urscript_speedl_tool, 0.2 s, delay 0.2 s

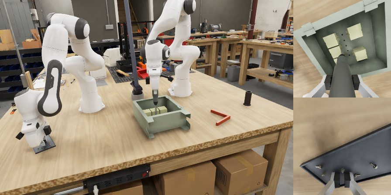R -566 563 854, 11 99 2, -19 0 98, 8. L 31 391 1089, 1 100 0, -2 0 -100, 37. Camera 582, -2 37 93, 100 5 0

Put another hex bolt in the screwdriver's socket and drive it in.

speedl(in_tool([-0.003, -0.004, 0.003, 0.00, 0.00, 0.00]), a=5) # right
rq_move(227) # right
speedl(in_tool([-0.001, -0.011, -0.001, 0.00, 0.00, 0.00]), a=5) # left
rq_move(169) # left
